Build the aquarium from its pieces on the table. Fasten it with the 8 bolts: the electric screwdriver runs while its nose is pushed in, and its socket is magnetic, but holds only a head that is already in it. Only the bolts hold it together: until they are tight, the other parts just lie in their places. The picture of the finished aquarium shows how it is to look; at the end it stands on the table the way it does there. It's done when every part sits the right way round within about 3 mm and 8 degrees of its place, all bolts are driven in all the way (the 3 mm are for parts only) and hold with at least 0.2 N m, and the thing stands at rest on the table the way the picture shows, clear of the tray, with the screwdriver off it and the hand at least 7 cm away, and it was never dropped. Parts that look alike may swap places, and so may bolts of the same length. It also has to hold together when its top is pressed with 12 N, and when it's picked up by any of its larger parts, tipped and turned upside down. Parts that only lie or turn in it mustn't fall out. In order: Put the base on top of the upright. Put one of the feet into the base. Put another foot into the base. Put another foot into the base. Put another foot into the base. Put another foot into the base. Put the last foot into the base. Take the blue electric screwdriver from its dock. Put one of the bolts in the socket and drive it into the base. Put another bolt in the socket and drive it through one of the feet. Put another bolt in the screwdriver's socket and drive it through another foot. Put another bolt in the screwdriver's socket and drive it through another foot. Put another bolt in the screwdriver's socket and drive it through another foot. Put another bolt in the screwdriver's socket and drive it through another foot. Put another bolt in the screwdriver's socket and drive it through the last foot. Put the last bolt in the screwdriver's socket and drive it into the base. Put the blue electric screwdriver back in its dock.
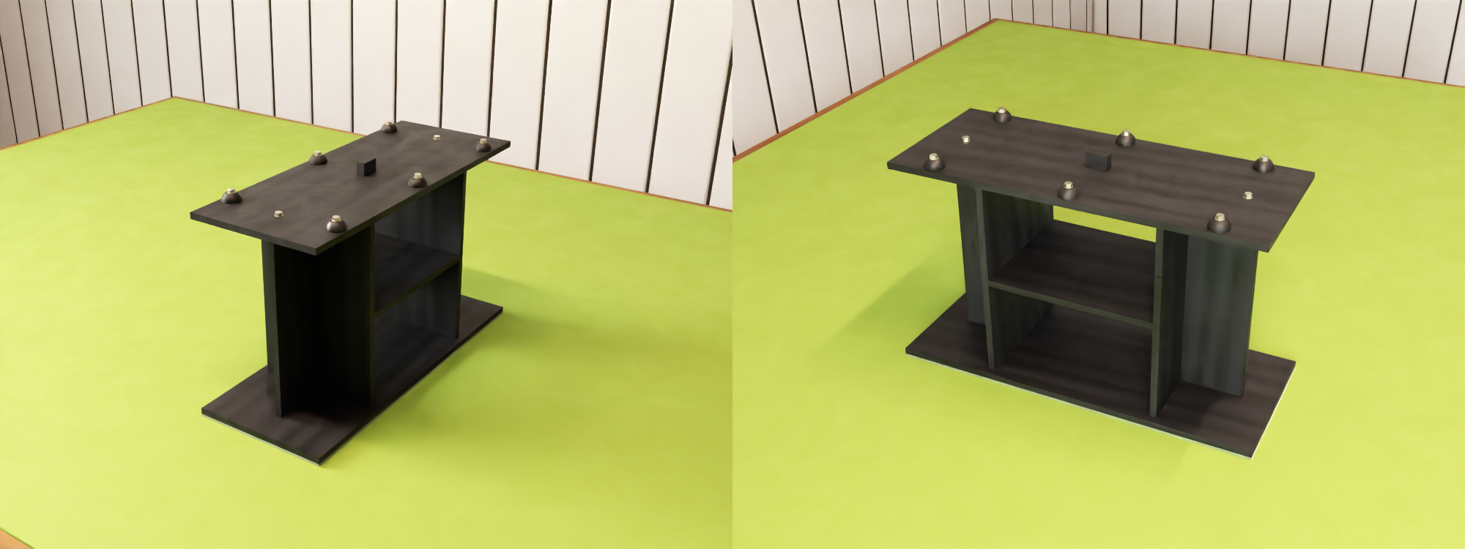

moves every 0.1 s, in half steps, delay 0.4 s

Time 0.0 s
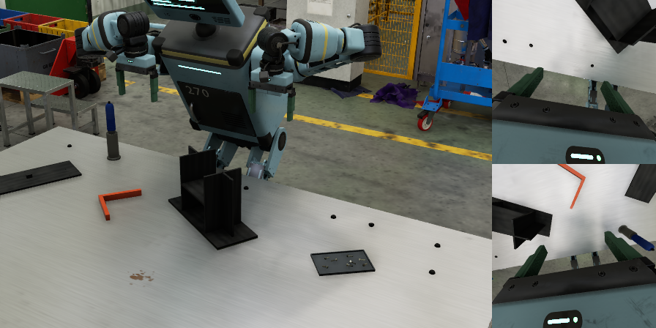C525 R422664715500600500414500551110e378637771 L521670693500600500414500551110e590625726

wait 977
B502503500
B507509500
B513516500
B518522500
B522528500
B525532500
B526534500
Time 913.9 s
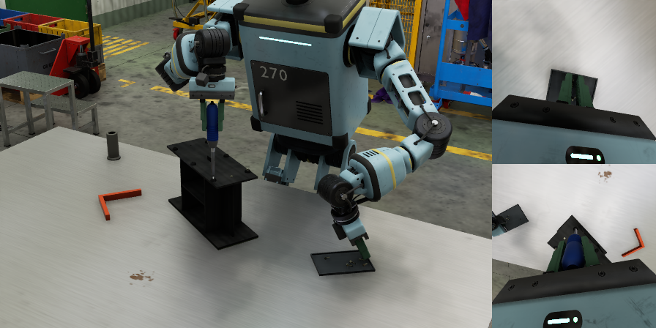C525 R481658637500599487400500502029e453640707 L581737615543590506514500401009e623665646

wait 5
R500500500
hold
R498500502
R498500502
hold
R500500500
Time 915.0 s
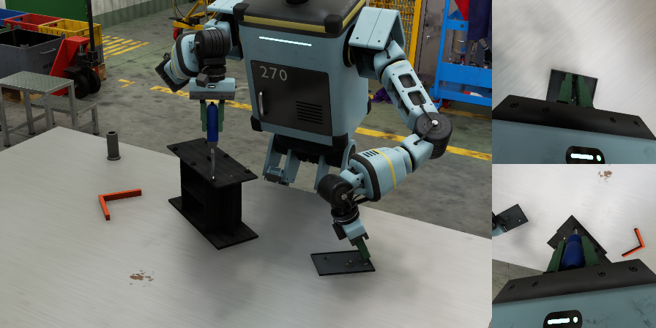C525 R481659637500599487400500502029e453641707 L581737615543590506514500401009e623665646

R500500502
R500502502
hold
hold
R498502500
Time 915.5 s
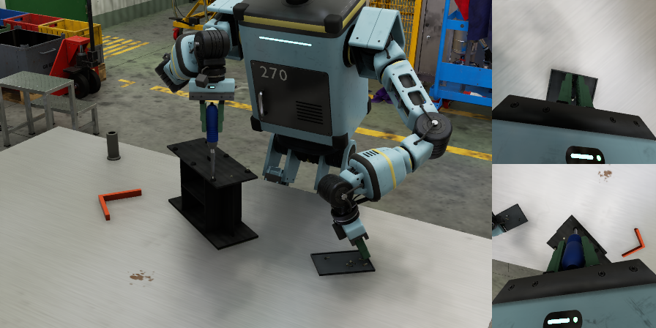C525 R481659638500599487400500502029e453641707 L581737615543590506514500401009e623665646

hold
hold
hold
hold
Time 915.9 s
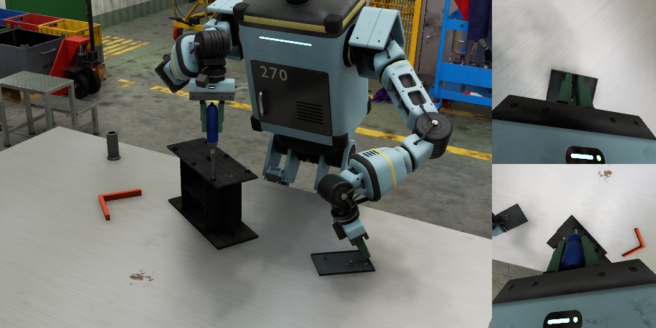C525 R481659638500599486400500502029e452641707 L581737615543590506514500401009e623665646

hold
Re510512500
hold
hold
hold
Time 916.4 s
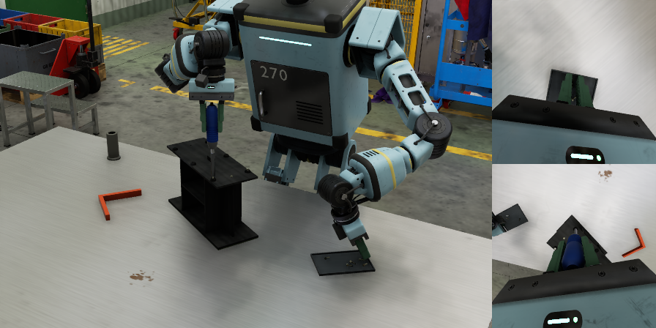C525 R481659638500599486400500502029e452641707 L581737615543590506514500401009e623665646

hold
hold
hold
hold
hold
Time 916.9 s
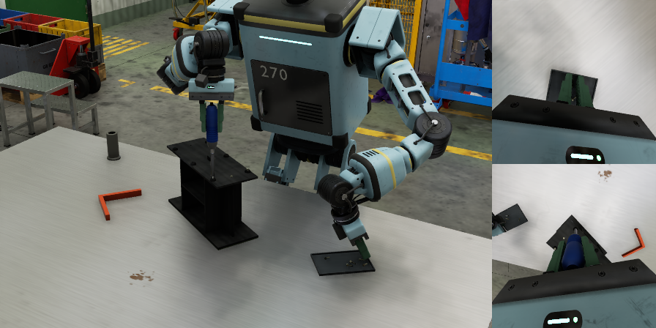C525 R480659638500599486400500502029e454643707 L581737615543590506514500401009e623665646

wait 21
R502500498
R503500495
R503500495
R503500495
hold
hold
R500498500
R498500502
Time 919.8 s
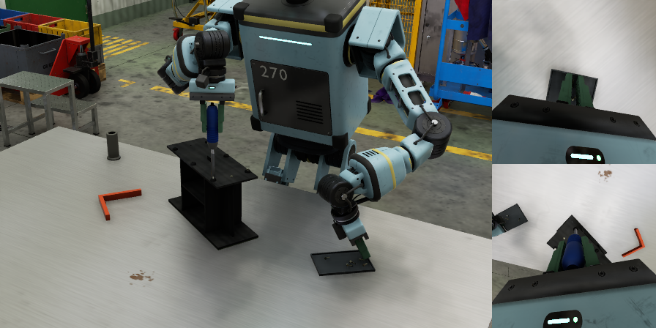C525 R481659637499599487400500502029e455642707 L581737615543590506514500401009e623665646

hold
hold
hold
hold
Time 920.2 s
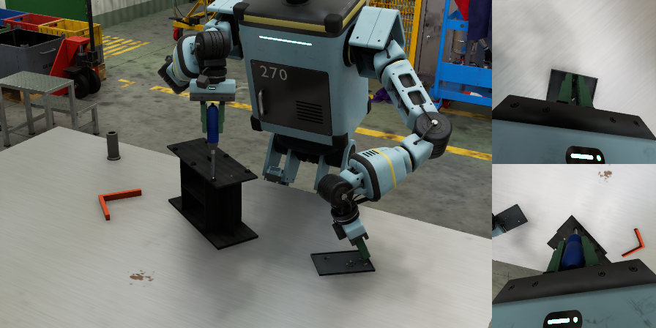C525 R481659637499599487400500502029e454642707 L581737615543590506514500401009e623665646

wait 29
R500504500
R500508500
hold
R500508500
R500508500
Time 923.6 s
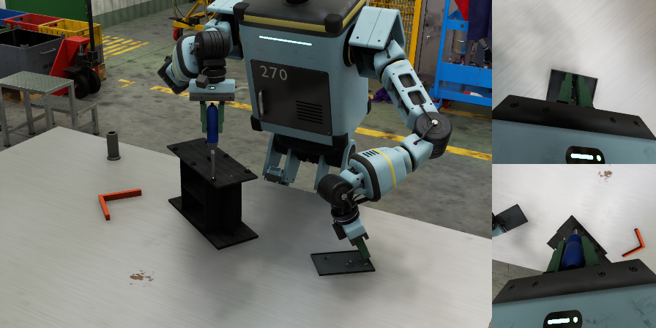C525 R481659637500599486400500502029e454642707 L581737615543590506514500401009e623665646

hold
hold
hold
hold
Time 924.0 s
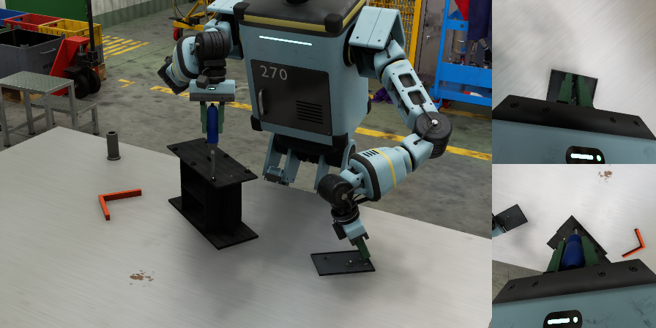C525 R481660637499599486400500502029e454642707 L581737615543590506514500401009e623665646

R500508500
R500510500
hold
hold
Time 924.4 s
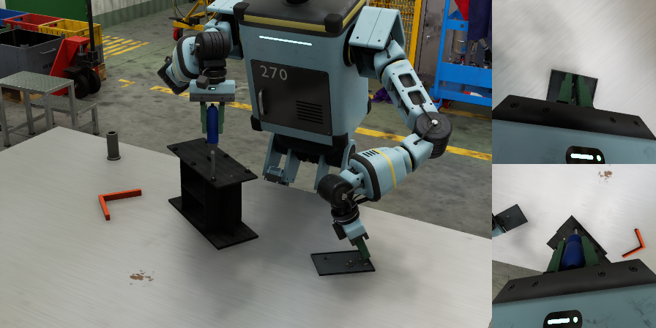C525 R481660637499599486400500502029e454643707 L581737615543590506514500401009e623665646

R500510500
hold
hold
hold
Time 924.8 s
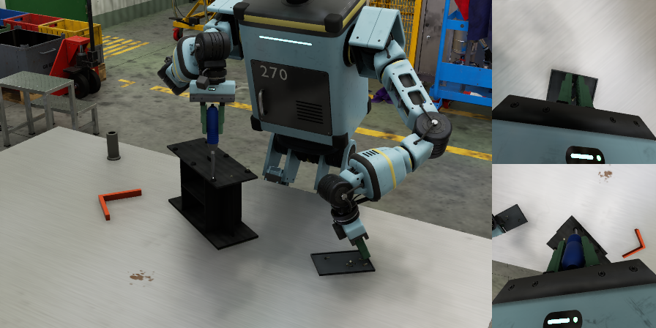C525 R481660637499599486400500502029e454643707 L581737615543590506514500401009e623665646

R500510500
hold
hold
R500510500
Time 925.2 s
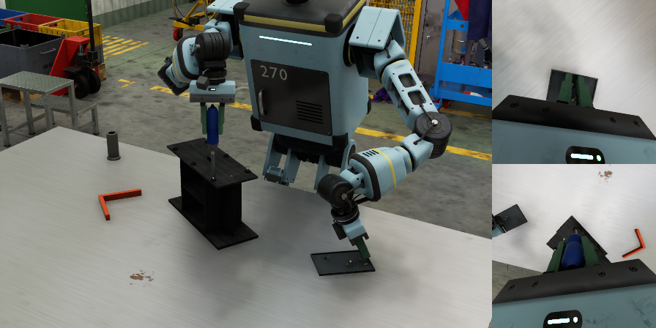C525 R481660638499599486400499502029e454643707 L581737615543590506514500401009e623665646

hold
hold
hold
R500510498
